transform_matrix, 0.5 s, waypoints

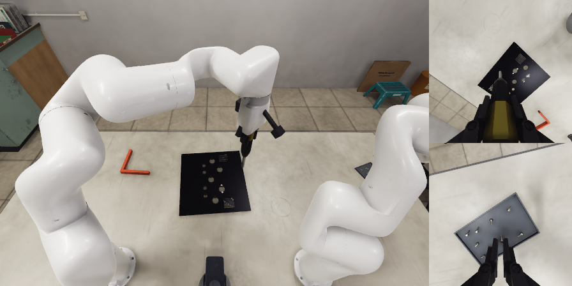R 412 -710 61, -3 -14 -99, -98 21 0, 8. L 389 -111 309, 0 0 -100, -70 71 0, 33. Camera -82 0 806, 66 0 -75, 0 -100 0
right matrix: -0.209 -0.977 -0.032 0.412 -0.968 0.211 -0.139 -0.710 0.143 0.002 -0.990 0.061; gripper: 0.008
left matrix: -0.710 -0.704 -0.005 0.389 -0.704 0.710 0.002 -0.111 0.002 0.005 -1.000 0.309; gripper: 0.033

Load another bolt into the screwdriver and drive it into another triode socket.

right matrix: -0.190 -0.981 -0.031 0.409 -0.971 0.193 -0.139 -0.721 0.142 0.004 -0.990 0.035; gripper: 0.009
left matrix: -0.710 -0.704 -0.005 0.389 -0.704 0.710 0.003 -0.111 0.002 0.005 -1.000 0.310; gripper: 0.000
